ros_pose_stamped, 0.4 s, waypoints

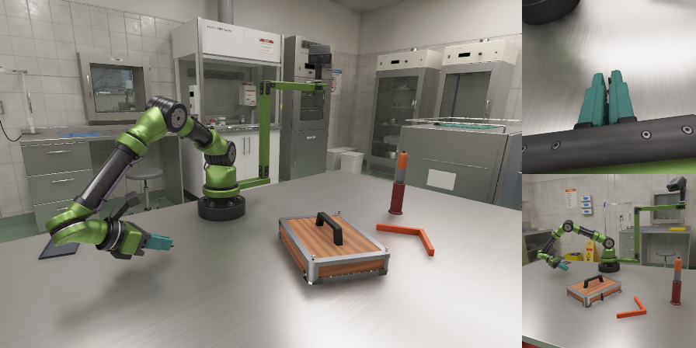R 183 -271 44, -15 86 -49, 99 16 -1, 8. Camera 826 -476 386, -76 60 -25, 62 79 1
pose: {position: {x: 0.1829, y: -0.2712, z: 0.0440}, orientation: {x: -0.560, y: -0.656, z: -0.323, w: 0.389}}
gripper: {position: 0.0085}

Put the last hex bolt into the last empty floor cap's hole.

pose: {position: {x: 0.2273, y: -0.1963, z: 0.1049}, orientation: {x: -0.665, y: -0.655, z: -0.178, w: 0.310}}
gripper: {position: 0.0070}
